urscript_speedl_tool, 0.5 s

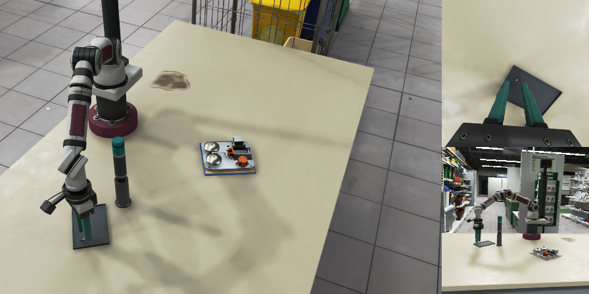R -294 1023 840, 0 100 0, -63 0 78, 26. Camera 1820, 4 64 77, 100 -7 0

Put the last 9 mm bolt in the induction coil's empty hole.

speedl(in_tool([-0.001, 0.001, -0.001, -0.01, 0.12, 0.03]), a=5)
rq_move(214)
